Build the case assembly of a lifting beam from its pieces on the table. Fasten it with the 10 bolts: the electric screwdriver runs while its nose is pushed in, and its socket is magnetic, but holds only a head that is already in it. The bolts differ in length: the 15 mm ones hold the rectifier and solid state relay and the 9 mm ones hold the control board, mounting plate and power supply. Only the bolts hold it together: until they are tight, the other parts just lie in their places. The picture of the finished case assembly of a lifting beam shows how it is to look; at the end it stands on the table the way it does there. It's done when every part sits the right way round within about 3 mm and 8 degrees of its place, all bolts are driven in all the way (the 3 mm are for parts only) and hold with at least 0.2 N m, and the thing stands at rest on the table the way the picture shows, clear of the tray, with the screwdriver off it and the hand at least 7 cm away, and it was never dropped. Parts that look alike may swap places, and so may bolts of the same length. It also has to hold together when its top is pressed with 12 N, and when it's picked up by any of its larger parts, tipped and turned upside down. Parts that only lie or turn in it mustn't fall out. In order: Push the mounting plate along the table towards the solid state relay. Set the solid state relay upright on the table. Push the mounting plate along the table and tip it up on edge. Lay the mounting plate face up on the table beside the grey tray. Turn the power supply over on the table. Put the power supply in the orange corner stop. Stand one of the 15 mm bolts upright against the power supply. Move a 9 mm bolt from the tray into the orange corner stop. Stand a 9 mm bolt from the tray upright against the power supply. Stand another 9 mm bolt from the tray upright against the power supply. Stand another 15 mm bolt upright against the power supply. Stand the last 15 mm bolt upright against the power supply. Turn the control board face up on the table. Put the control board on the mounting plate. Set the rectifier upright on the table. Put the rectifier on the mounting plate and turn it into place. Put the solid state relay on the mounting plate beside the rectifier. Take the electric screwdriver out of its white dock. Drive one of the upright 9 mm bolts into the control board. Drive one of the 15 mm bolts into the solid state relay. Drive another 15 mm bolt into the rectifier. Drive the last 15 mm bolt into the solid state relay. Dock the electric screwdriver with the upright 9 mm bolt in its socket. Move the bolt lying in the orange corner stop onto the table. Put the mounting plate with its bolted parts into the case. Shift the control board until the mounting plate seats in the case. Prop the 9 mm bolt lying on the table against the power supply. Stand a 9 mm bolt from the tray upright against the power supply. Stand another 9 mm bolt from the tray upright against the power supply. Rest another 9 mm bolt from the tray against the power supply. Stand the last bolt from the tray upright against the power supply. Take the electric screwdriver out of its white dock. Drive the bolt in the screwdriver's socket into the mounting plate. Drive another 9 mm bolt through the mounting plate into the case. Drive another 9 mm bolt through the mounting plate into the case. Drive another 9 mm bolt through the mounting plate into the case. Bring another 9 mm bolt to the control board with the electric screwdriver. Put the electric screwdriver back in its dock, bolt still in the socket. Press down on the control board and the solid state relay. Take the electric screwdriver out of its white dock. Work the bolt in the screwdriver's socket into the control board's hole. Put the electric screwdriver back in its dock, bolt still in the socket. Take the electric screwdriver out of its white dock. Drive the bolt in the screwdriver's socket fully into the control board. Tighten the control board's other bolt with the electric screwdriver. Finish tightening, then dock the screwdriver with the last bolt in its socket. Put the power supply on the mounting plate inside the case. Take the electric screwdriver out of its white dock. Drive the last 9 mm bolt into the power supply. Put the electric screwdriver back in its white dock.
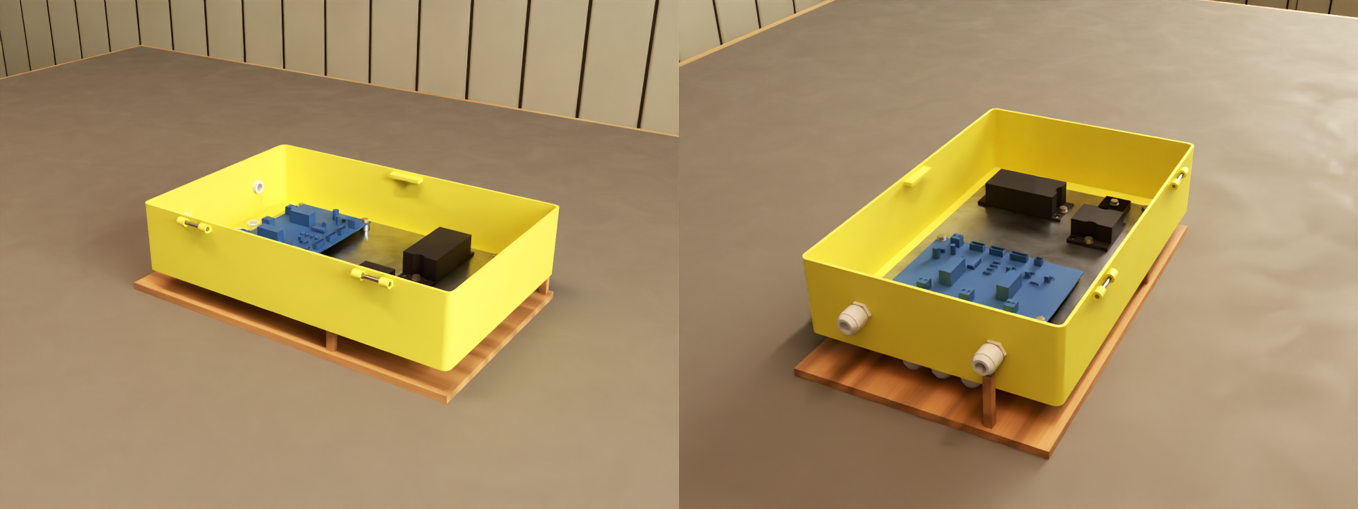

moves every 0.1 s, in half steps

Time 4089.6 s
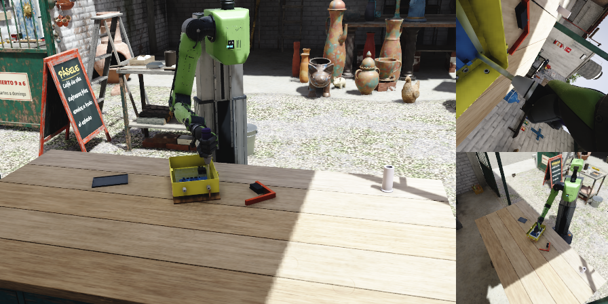C521 R470656657466508406594510467000t537565602i519534573m505533571r491529567e441642779

hold
hold
hold
hold
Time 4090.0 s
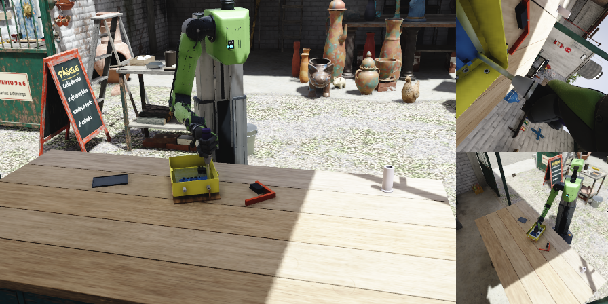C521 R470656657466508406594510467000t537566601i519534573m506533571r491529567e441642779

hold
hold
hold
Rt496505497m500512486
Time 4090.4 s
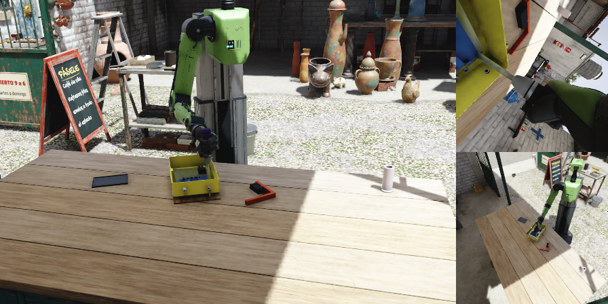C521 R470656657466508406594510467000t537566601i519534573m506533571r491529567e441642779

hold
hold
Rt497505498r498514485
hold
